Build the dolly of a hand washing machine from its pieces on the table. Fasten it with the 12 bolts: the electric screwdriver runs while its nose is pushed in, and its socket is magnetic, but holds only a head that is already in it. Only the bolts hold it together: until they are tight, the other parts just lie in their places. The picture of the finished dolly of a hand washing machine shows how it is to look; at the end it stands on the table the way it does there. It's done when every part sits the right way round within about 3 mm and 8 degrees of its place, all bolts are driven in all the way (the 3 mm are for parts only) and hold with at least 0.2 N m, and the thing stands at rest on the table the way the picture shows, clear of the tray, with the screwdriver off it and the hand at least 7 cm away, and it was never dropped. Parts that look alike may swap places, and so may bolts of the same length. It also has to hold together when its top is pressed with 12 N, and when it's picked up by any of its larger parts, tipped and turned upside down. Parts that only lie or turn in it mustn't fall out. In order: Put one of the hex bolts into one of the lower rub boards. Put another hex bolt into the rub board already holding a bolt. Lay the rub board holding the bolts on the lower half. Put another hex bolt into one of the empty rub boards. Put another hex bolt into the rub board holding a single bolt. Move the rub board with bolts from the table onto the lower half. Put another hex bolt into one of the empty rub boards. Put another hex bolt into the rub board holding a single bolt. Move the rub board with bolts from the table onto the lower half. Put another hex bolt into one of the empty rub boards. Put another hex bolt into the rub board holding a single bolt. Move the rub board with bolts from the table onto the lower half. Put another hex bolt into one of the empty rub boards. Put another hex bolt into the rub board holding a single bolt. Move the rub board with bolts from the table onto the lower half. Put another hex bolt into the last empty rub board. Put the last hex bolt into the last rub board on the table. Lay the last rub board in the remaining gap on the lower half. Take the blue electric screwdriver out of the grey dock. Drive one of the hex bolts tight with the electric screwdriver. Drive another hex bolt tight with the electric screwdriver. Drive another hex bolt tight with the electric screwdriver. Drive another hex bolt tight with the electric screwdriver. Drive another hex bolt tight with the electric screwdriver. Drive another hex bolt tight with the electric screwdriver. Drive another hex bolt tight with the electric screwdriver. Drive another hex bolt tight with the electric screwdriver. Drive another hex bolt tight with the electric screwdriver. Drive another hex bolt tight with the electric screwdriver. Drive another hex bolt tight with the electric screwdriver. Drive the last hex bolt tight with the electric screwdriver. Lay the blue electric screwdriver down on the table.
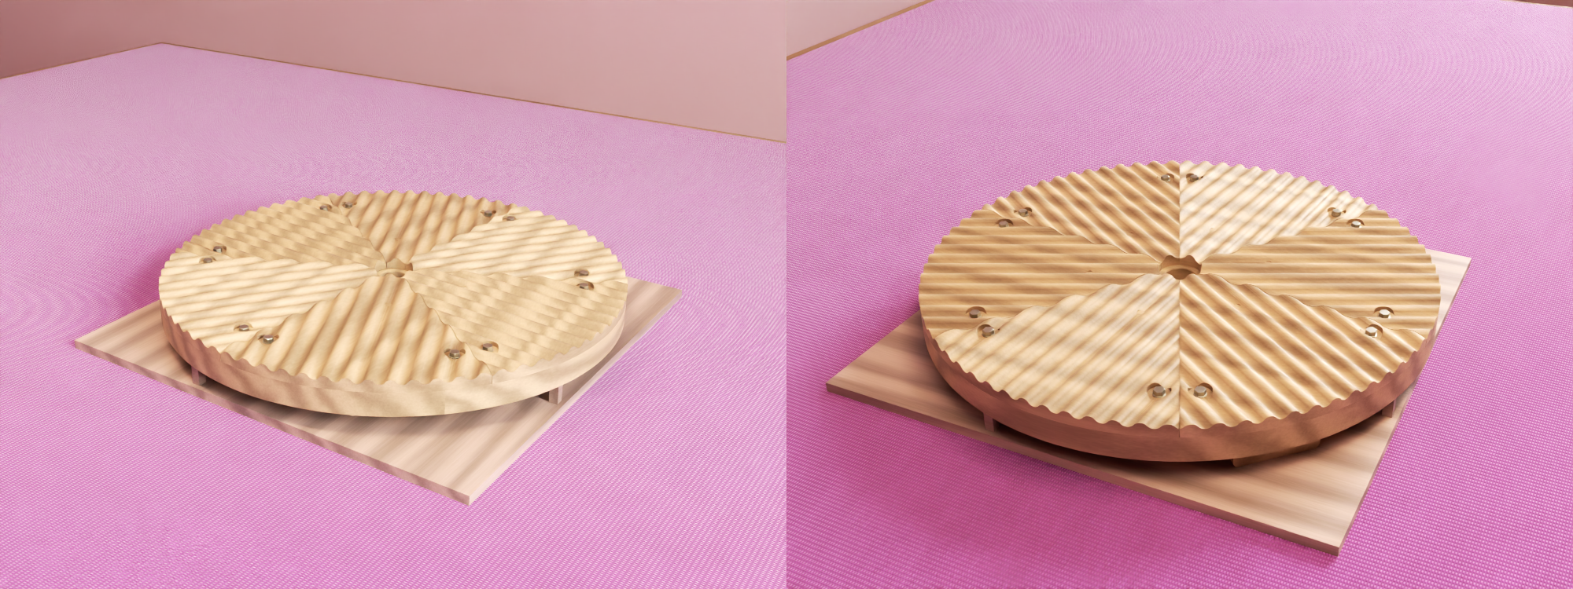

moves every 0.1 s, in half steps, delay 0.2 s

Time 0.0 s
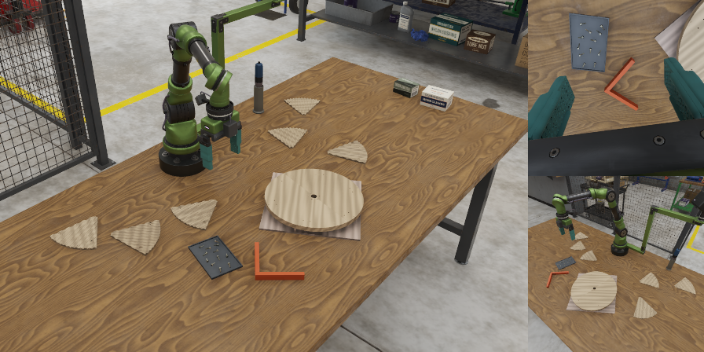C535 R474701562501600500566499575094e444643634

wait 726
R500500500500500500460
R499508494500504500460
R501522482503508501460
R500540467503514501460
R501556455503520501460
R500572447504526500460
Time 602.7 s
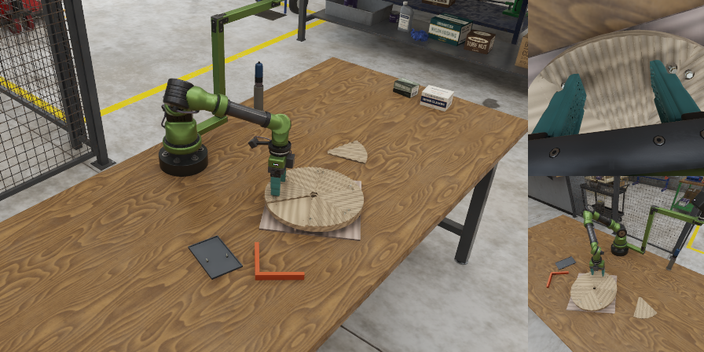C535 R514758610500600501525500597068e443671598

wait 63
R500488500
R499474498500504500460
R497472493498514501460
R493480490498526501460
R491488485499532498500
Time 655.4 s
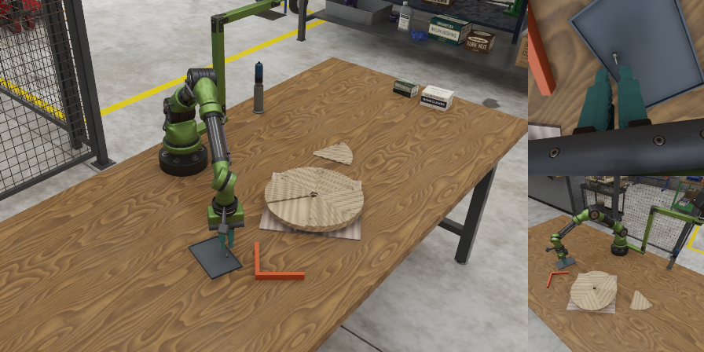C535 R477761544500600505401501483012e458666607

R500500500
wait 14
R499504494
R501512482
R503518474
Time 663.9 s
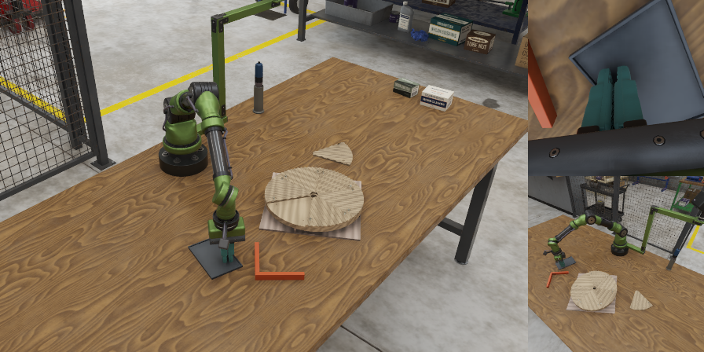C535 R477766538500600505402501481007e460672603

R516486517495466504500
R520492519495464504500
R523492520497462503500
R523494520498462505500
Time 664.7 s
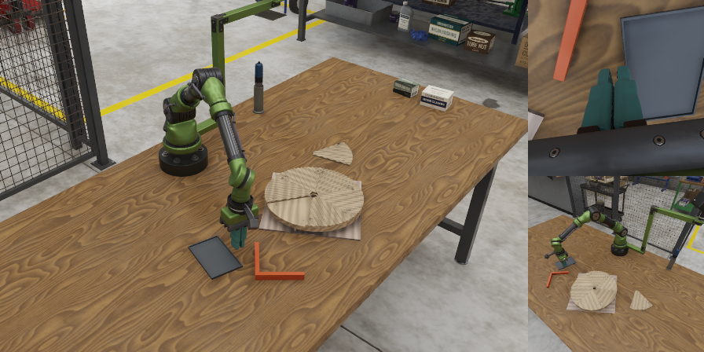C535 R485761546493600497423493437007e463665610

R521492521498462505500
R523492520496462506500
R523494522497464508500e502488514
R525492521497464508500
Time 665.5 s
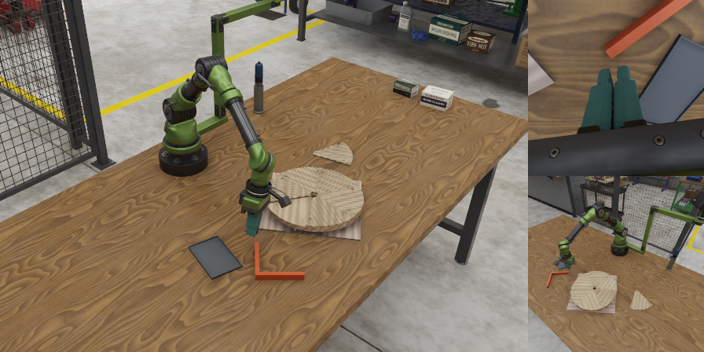C535 R495757555489599488468485406007e465659618

R522494523500464509500
R523492522500464509500
R523492522497464508500
R523494522497464508500
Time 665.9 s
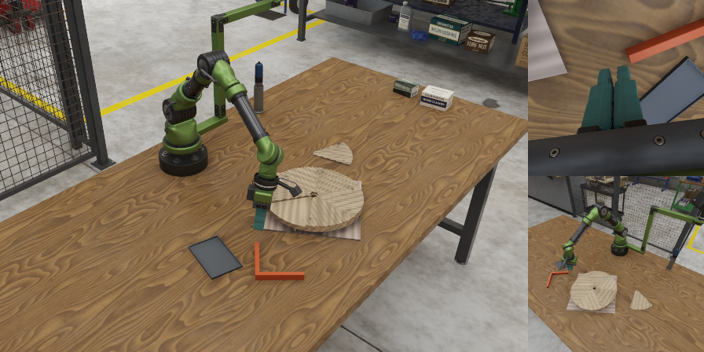C535 R500756560486598483496482402007e467658621

R522494523498464510500
R523494522498464510500
R523494522498464510500
R522494523498464510500
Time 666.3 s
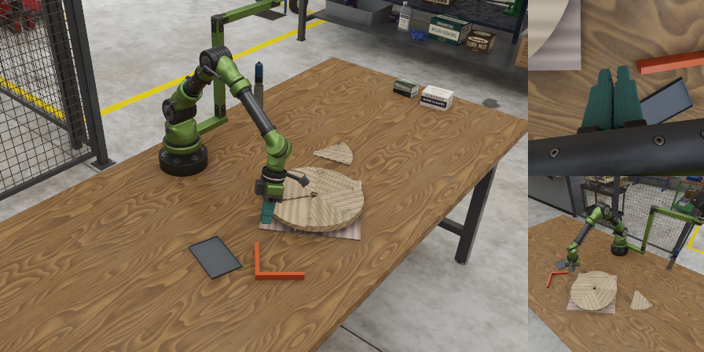C535 R505754564485596477524481405007e468656625

R522494523499464512500
R522494523499464512500
R522496523499464512500
R523496522499464512500
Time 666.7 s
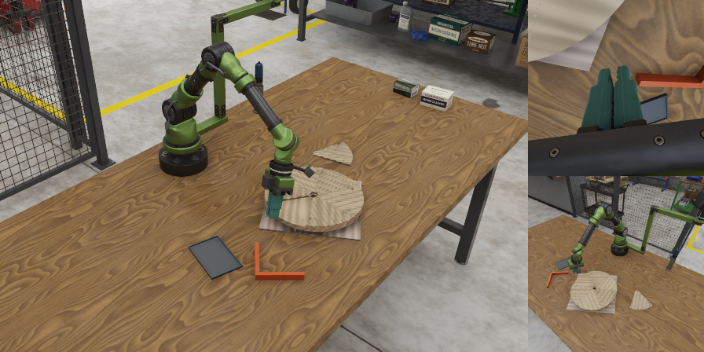C535 R510753569485595472550483415007e469655628

R523496522499466512500
R523496525497466512500e502496508
R521496526497464512500
R522496523497464512500
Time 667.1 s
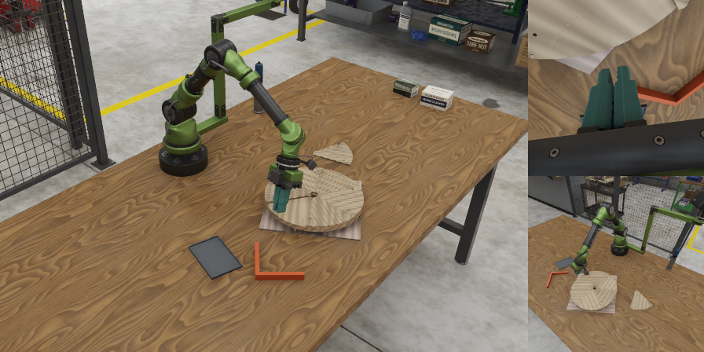C535 R515752574485593467572487432007e471655630

R523498525499466512500
R521498526498466514500
R521496526498466514500
R523498525498466514500
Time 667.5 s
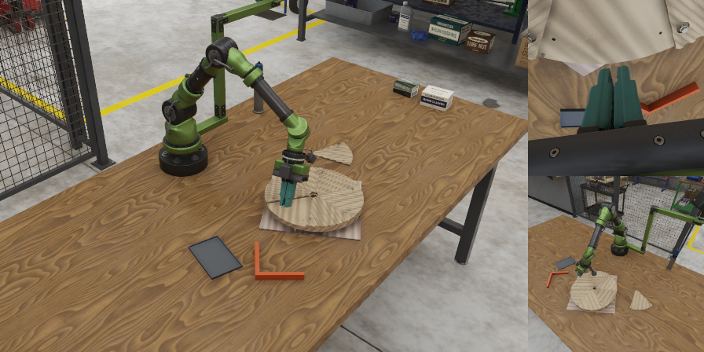C535 R519751579486591461588494453007e472654633

R523498525498466514500
R522498528496466515500
R522498528496466515500
R521498526496466515500
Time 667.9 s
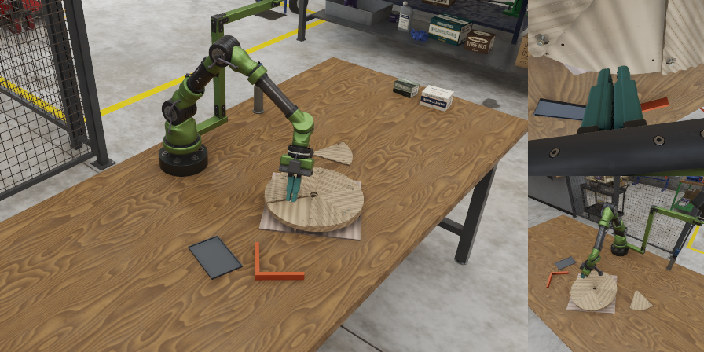C535 R524751585487589456597503478007e474654636

R521500526496466515500
R522500528497466517500
R521500526497466517500
R523498525497466517500
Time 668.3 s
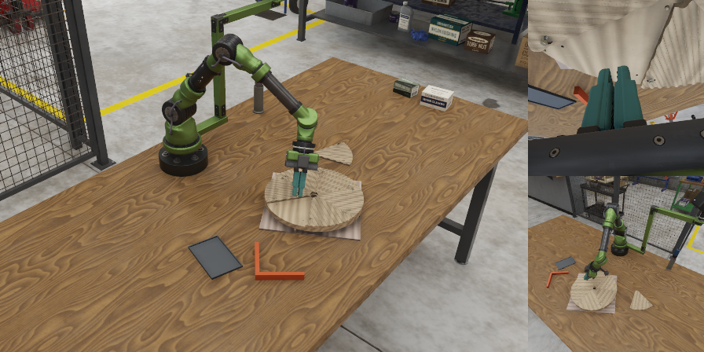C535 R529750591489586450599514503007e476655639

R521498526497468517500
R521498526495468518500
R521498526494468516500
R523498525495468518500
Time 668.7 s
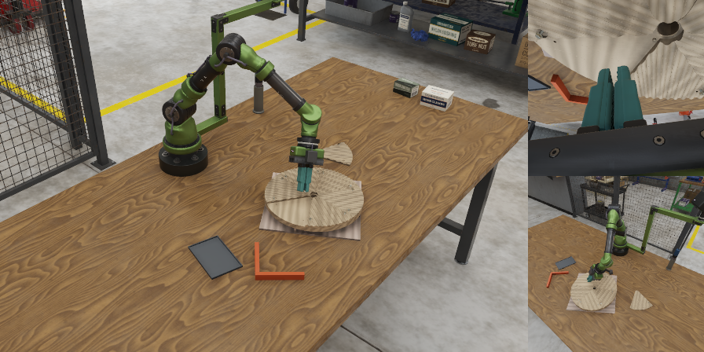C535 R533750596491583445592527527007e478655642

R522500528495468518500
R522500528495468518500
R522500528493468519500
R521500526493468519500
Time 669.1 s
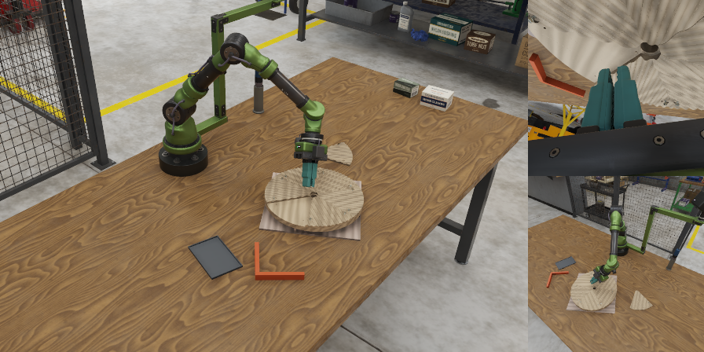C535 R538750602494580440579540546007e481656645

R521500526494468520500
R522500528494468520500
R522502528493470519500
R520502528493470519500
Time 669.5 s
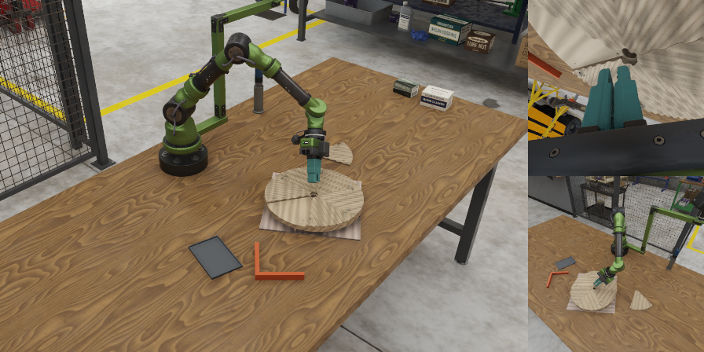C535 R543750607498577436559553561007e483658648

R521500526492468521500
R522500528492468521500
R522502528491470519500
R520502528491472519500
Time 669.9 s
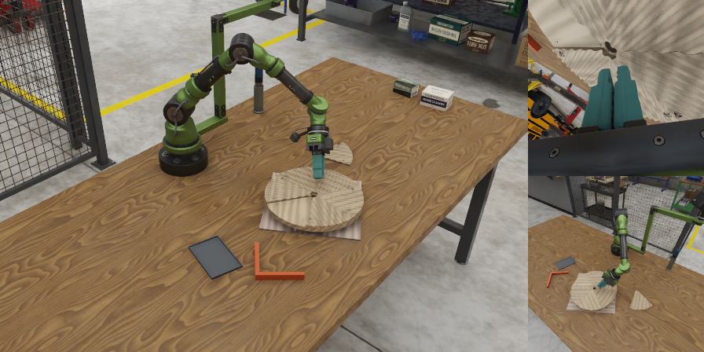C535 R547750613502573432534564569007e486659652

R521502530490470522500
R521502530490470522500
R520502528490470520500
R521502530490472520500e511510510
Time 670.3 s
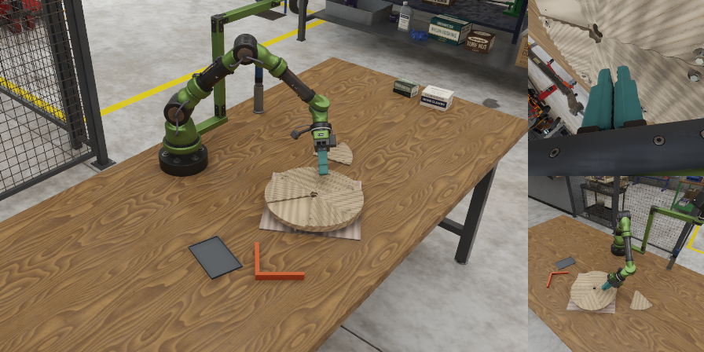C535 R552750620507569428508572569007e489661656

R521502530490472522500
R520504528490472522500
R521502530488472521500
R521502530488472521500
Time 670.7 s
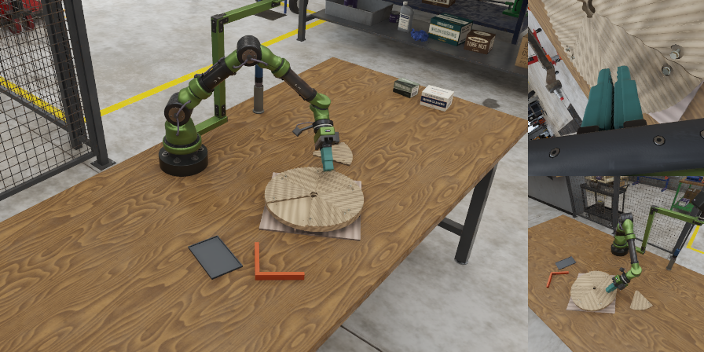C535 R556751626512565425481575563007e491664659

R521504530489472523500
R520504528487472524500
R519504531486472522500
R519504531486474522500
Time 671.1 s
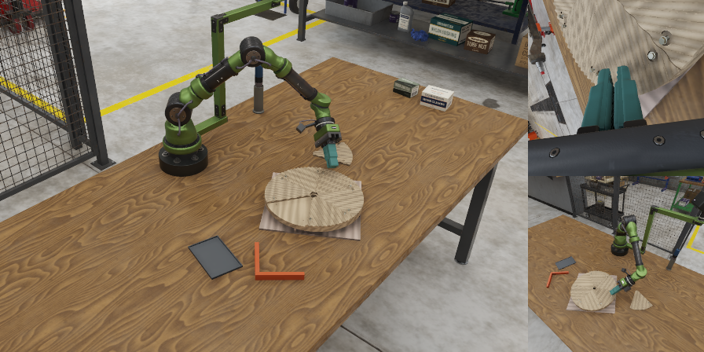C535 R560752632517561423457575550007e493667664

R519502531486474522500
R521502530486474522500
R519504531486474522500
R517504527487478519500
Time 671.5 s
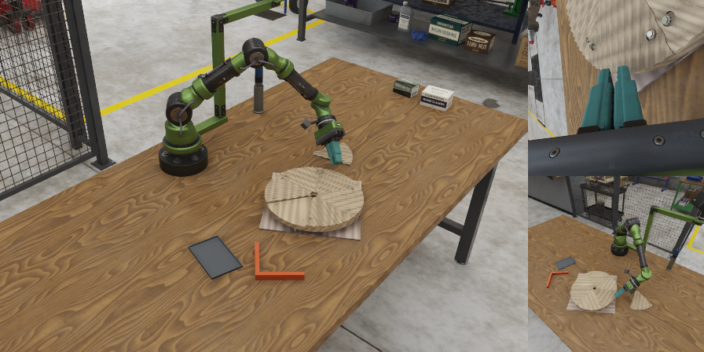C535 R564752639523556421436570531007e495670669

R509502515492488510500
R503500505497496503500
R500500500
hold
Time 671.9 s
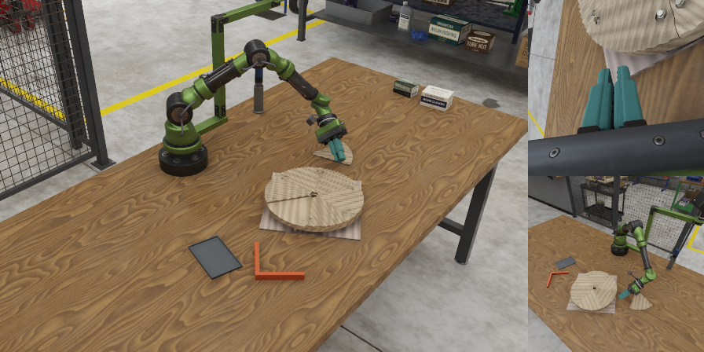C535 R567753643527553420425564517007e496671672

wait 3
R507502510494492507500
R515504522488482517500
R518506529484476523500
R519506531482476524500
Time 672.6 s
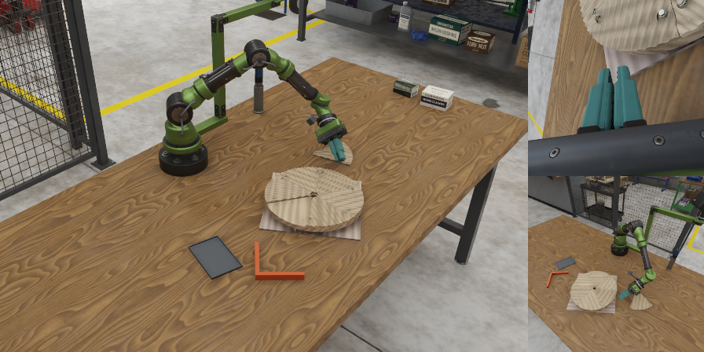C535 R568753645528552419422562512007e497673673

R520506533482476524500
R518506534482476524500e510520508
R518506534481476522500
R519506531480476523500e509522509
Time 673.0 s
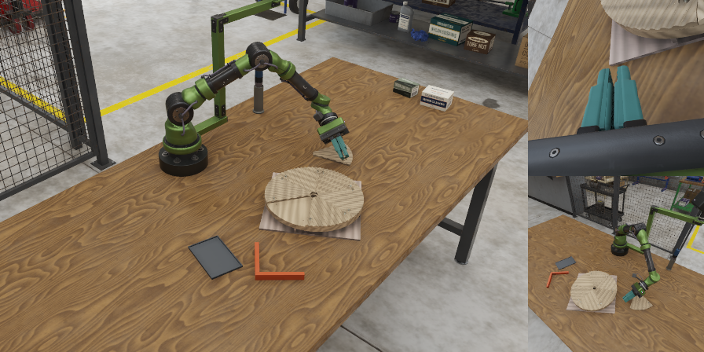C535 R572755652534547419412547490007e498677677

R520506533480476523500e510522508
R517506532480478523500e510524507
R518506534480478523500e510524507
R518506534480478523500e510524507
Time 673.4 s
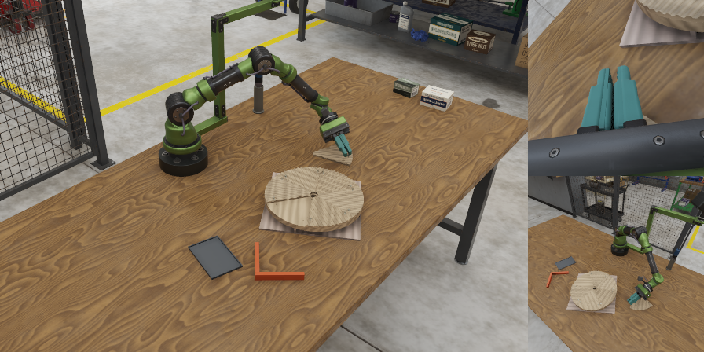C535 R576756659540542419409528469007e500682679

R518506529482482519500e509524505
R516504526483484516500e508522503
R511504519488488512500
R508502512491492509500e504510500
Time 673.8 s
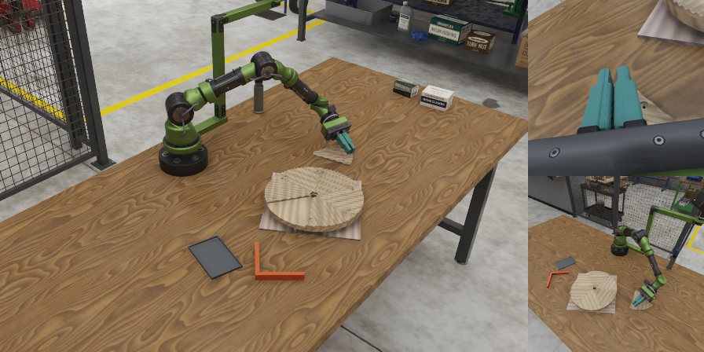C535 R580757665546537420412508453007e502687681

R503502507
R501500502498498501500
hold
hold
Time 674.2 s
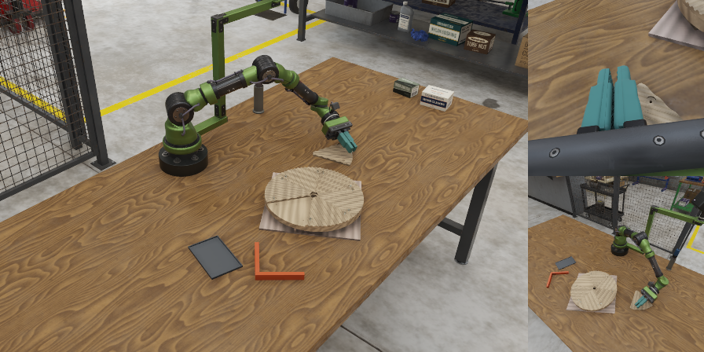C535 R581758668548536420414500449007e503688681

R500500500
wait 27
R497500499
R488506492
R478510486
R471514480
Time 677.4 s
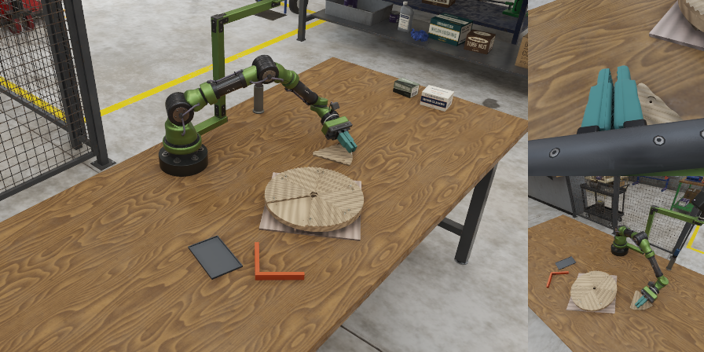C535 R581758667549535420414501448007e503688680

R470514479
R477512484
R488512492
R497510497
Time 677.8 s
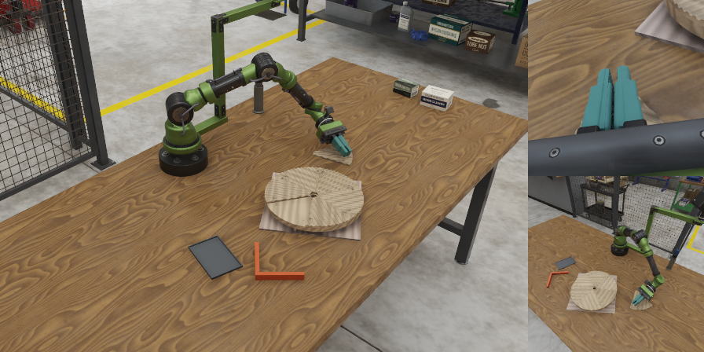C535 R575760663549535420414501448007e502685678

R499510498
hold
R500504500
R500504500
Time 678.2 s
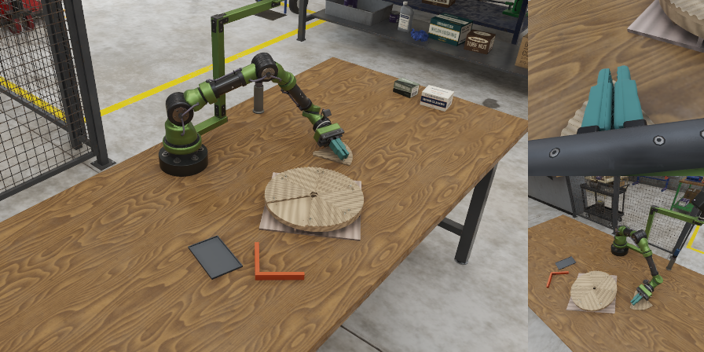C535 R574763663548535420414500448007e502686678

R500506500
hold
hold
hold
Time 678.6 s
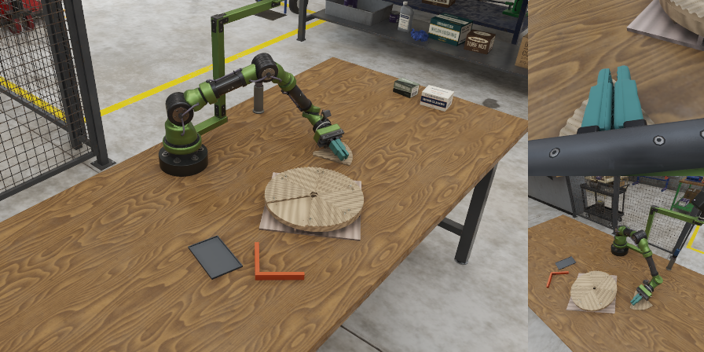C535 R574763663549535420414501448007e503686679

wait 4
R498506501
R499504503
hold
hold
R498504501
hold
hold
hold
R500504500
hold
R501504502
hold
hold
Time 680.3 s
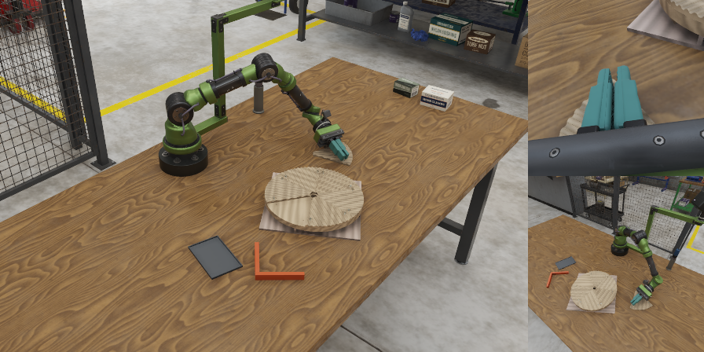C535 R574763663548535420414501449007e503686679

R499506503
hold
hold
hold
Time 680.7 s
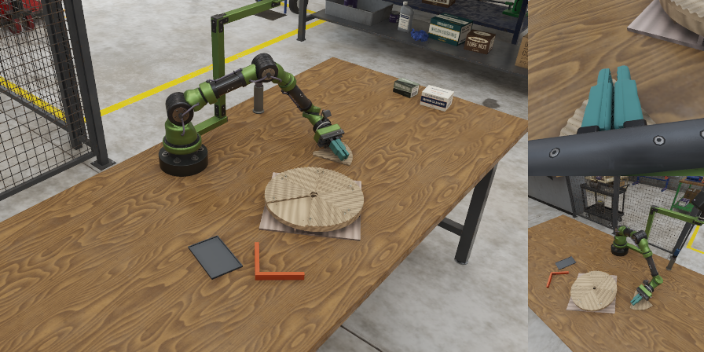C535 R574763663548535420414501449007e503686679

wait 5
R496504502
hold
R496504500
R497504499
hold
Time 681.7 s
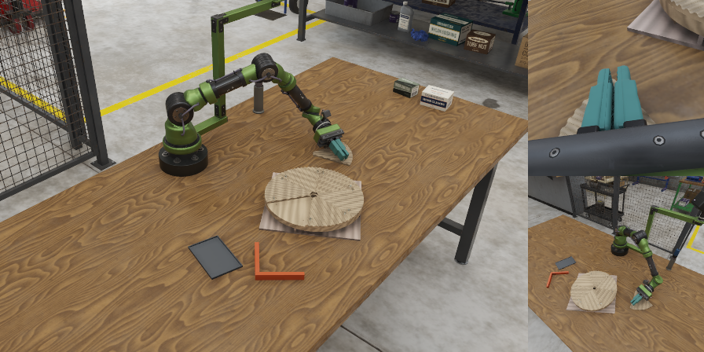C535 R574763663549535420414501448007e502686679

R502502499
hold
R501502502
hold
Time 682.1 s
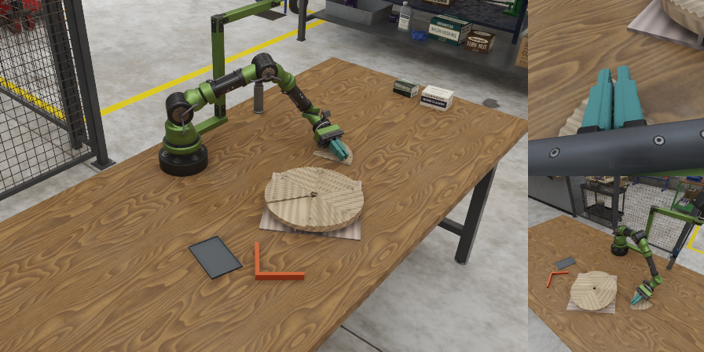C535 R574763663549535420414501448007e503686679

R500502504
R498502505
R497504503
R497502499
R497502497
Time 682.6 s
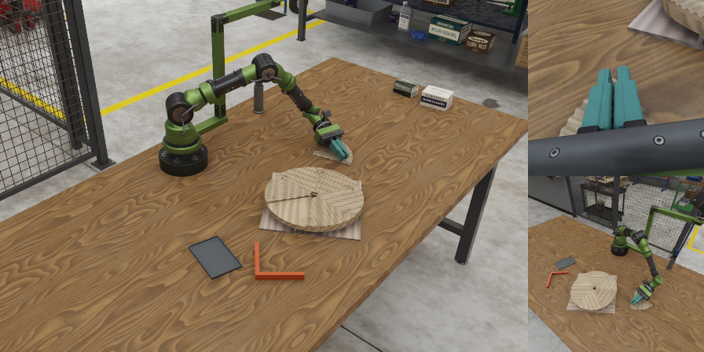C535 R574763663548535420414500448007e502686679

R498500496
R501498497
R504498498
R504500498
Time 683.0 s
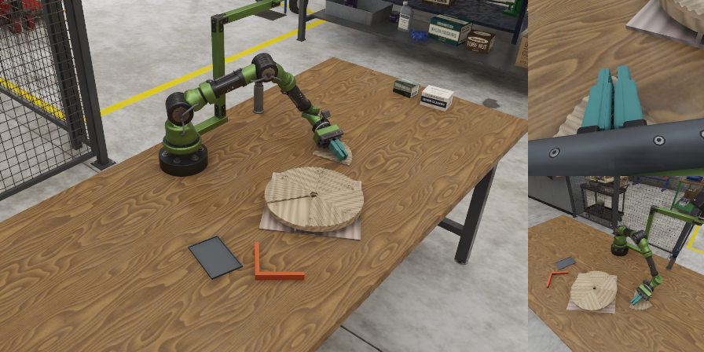C535 R574763663548535420414500448007e502686679

R504500500
R503500501
R502500504
R498500505e503502497
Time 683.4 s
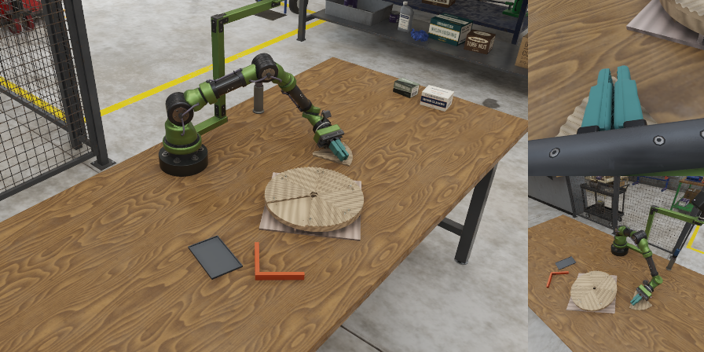C535 R574763663548535420414500448007e503686679

R497500503
R496500500
R497502499
hold
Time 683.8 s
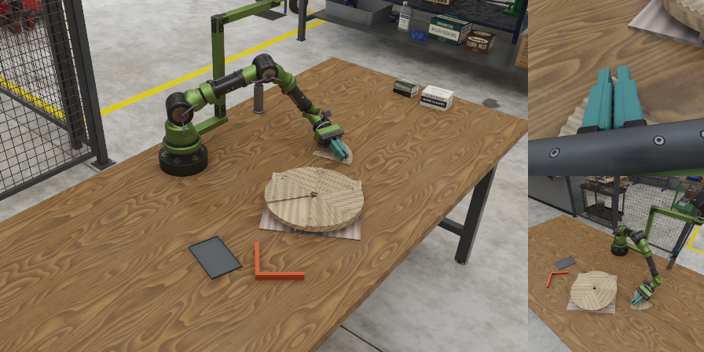C535 R574763663548535420414500448007e503686678

hold
hold
hold
hold
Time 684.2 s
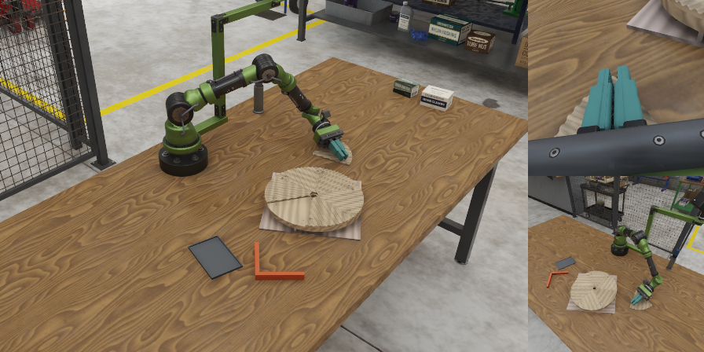C535 R574763663548535420414500448007e503686678

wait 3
R500502500
hold
R500502500
R500502500500500500507
hold
hold
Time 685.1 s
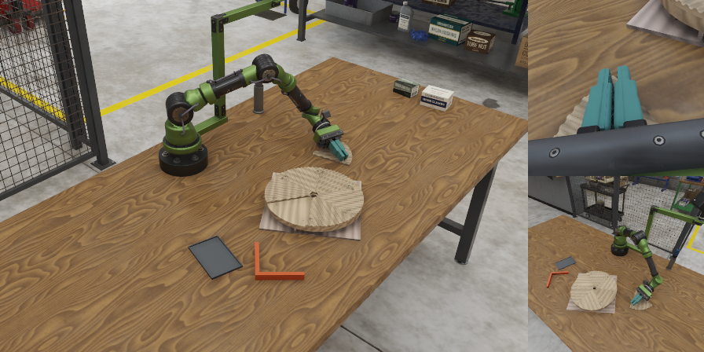C535 R574764663548535420414500448007e503687678

hold
hold
hold
hold
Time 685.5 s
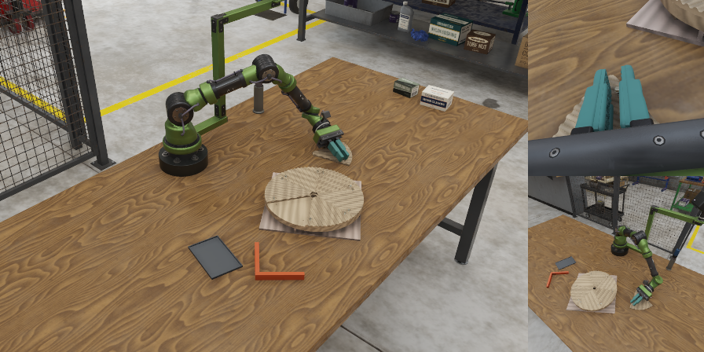C535 R574764663548535420414500448014e503687678

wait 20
R500496500
R500486500502500499500
R500480500507502497500
R501484502518506492500
R501492502525510488540
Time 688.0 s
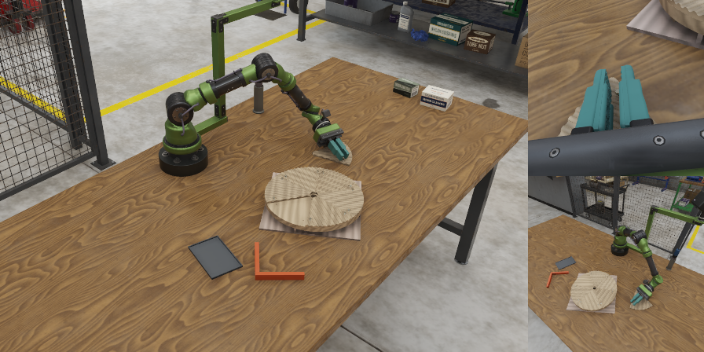C535 R574761663549537421414503449014e502684677

R499496503529512487540
R499498503531514486540
R500496504531516486540
R500496504531516486540
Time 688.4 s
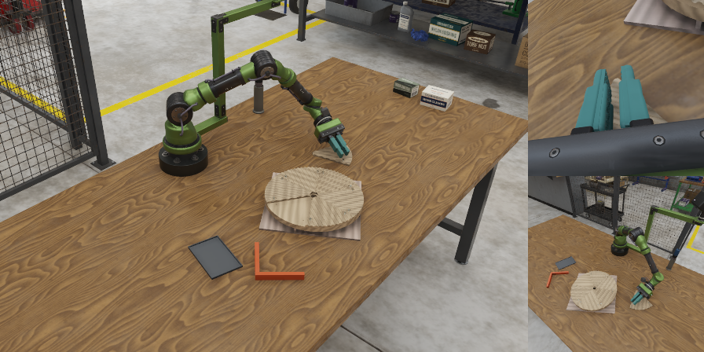C535 R574760664546548425411521459021e501681672

R500496504531516486533
R500496504532518488500e499492465
R501496506530520488500
R500496504530520488500
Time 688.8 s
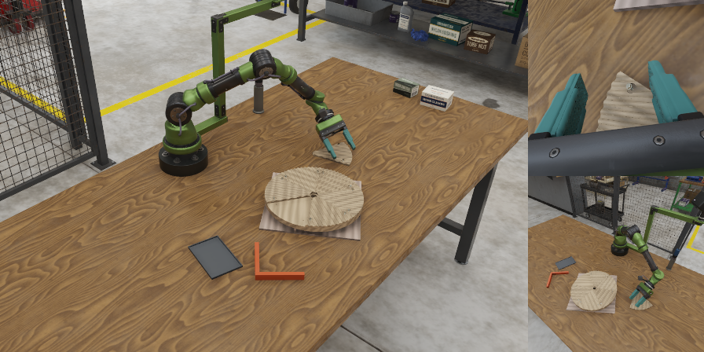C535 R574759665543560432410538477069e501678666

R499496507530520488500
R499498507529522491500
R499496507529522491500
R498496505529524491500
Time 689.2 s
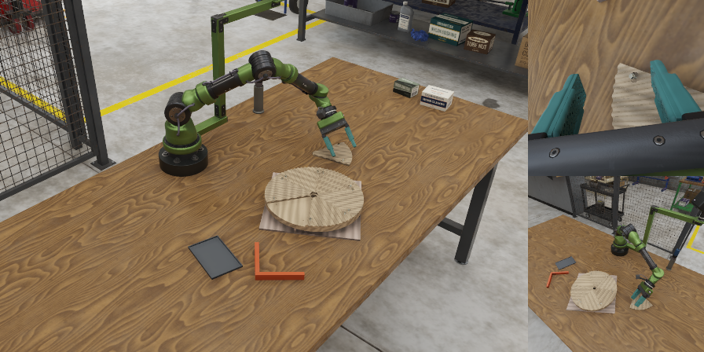C535 R574758667538570440412548501069e500677660

R498496505527524492500
R501496506528524494500
R500496509528526494500
R500496509526528495500
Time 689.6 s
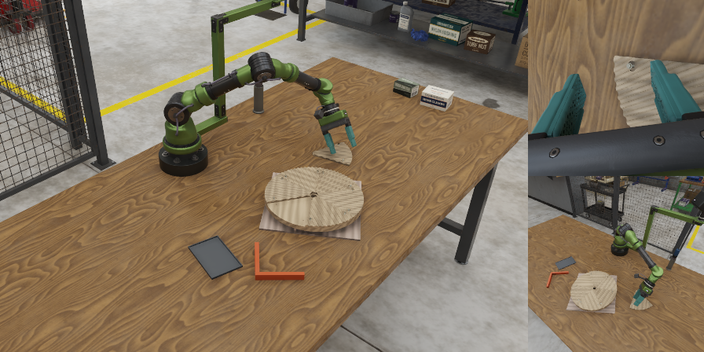C535 R573758668533580450418550527069e500676655

R500496509524528495500e502508477
R499496507525528497500
R500498509525528497500
R499498512525528497500
